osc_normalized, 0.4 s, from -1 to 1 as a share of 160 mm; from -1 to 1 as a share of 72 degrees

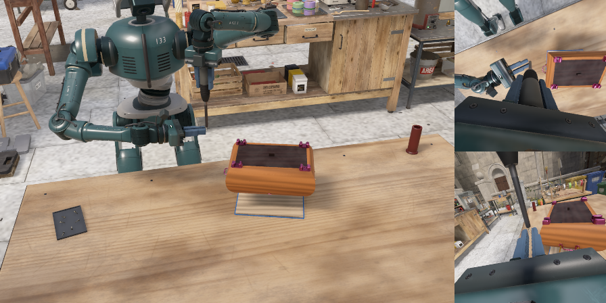R 422 160 237, -9 99 -8, 100 9 0, 8. L 419 180 405, 0 -1 -100, 54 84 -1, 32. Base. Camera 1783 12 994, -84 15 -53, 19 98 -3

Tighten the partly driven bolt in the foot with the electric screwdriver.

[0.087, -0.436, -0.159, -0.155, -0.055, 0.009, 0.84, 0.084, 0.168, 0.019, 0.000, 0.000, 0.000, 1.00, 0.000, 0.000, 0.000]
